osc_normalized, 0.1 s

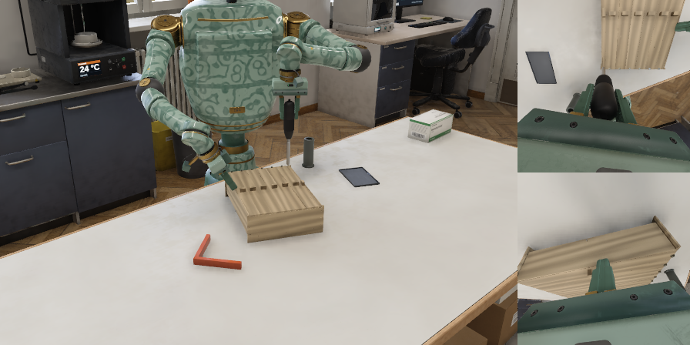R 568 -75 100, -4 51 -86, -100 -9 0, 0. L 429 134 272, 0 0 -100, -14 -99 0, 35. Base. Camera 2092 -255 834, -90 16 -41, 17 99 0

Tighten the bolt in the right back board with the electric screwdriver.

[0.000, 0.000, 0.000, 0.000, 0.000, 0.000, 0.99, -0.005, 0.001, -0.002, 0.000, 0.000, 0.000, 1.00, 0.000, 0.000, 0.000]
